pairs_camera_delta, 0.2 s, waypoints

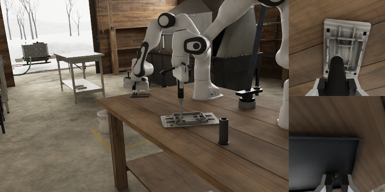R -70 -22 2202, -7 96 26, -99 -10 12, 12. L 190 -58 1462, 2 97 23, -12 -23 97, 31. Camera 523, -6 -97 -24

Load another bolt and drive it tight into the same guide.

R: position x=+0 y=-4 z=+0 rotation rx=-0.1 ry=+0.1 rz=-0.5 grip=-3 | L: position x=+0 y=+0 z=+0 rotation rx=+0.2 ry=+0.0 rz=-0.1 grip=-31
